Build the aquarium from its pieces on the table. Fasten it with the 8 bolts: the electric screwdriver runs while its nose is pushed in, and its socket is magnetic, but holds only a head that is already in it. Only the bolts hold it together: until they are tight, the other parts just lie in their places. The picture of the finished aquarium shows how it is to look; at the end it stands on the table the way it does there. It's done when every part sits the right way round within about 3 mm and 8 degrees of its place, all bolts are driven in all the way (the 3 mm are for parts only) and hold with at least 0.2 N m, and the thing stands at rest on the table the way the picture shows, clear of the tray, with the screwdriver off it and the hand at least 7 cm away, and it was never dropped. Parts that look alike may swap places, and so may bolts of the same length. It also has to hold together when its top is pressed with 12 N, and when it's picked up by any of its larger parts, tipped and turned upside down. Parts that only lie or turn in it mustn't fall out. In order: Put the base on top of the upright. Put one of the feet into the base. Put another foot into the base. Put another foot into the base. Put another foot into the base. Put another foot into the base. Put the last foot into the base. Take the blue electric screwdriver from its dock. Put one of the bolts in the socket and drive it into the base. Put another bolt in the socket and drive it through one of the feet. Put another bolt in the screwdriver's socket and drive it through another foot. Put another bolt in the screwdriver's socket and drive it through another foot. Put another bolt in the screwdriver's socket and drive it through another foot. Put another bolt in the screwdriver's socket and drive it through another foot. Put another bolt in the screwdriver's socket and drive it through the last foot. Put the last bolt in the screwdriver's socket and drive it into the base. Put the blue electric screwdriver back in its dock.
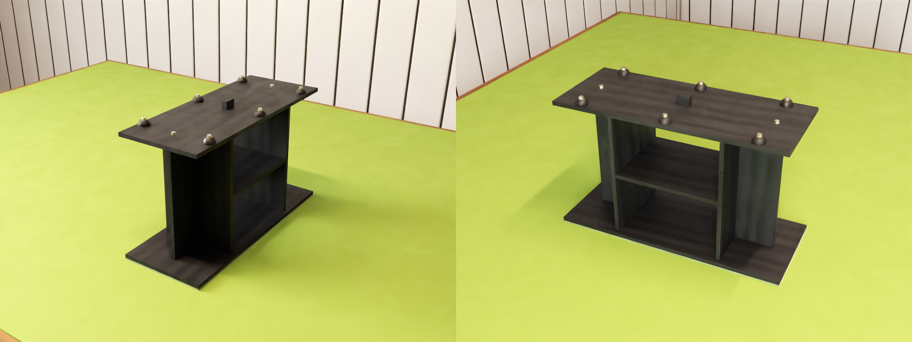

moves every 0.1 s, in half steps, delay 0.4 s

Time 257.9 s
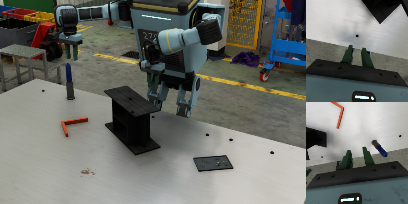C525 R402671739500600500414500551034e383633812 L503702718501600500414501551028e562619677

L500574502
L500556502
L500536500
L500524500
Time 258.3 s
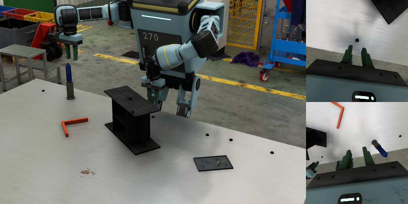C525 R402671739500600500414500551034e383633812 L504726719501600500414501551028e557636678

L500514498
L502508500
L500506500
L500504500
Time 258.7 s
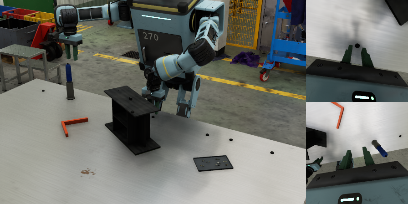C525 R402671739500600500414500551034e383633812 L503737719500600499414501551028e556642679

hold
L500500500
hold
hold
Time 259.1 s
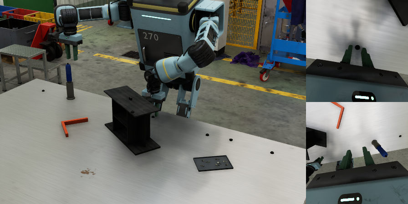C525 R402671739500600500414500551034e383633812 L504738719500600500414501551028e556643679

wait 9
L500502500
L500504500
L500506500
hold
L500504500
L498504502
L498506502
